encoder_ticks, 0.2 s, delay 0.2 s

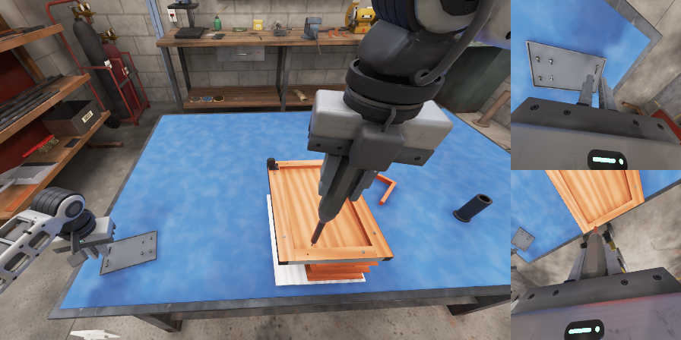R joints 105 40 -78 128 -68 100 -77, 297 -113 1152, 0 1 -100, -21 -98 -1, 29. L joints 1 48 -9 100 40 -95 31, 348 415 823, -4 13 -99, -31 94 14, 12. Torso joints 487. Base. Head 0 45. Camera 122 0 1362, 71 0 -71, 0 -100 0
3239,2500,1163,3499,1276,3181,1174,29,2058,2589,1948,3185,2507,963,2406,12,487,0,0,2048,2047,2560

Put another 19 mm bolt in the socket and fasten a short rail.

3210,2500,1143,3514,1235,3162,1177,0,2057,2589,1948,3186,2507,963,2406,12,487,0,0,2048,2046,2560
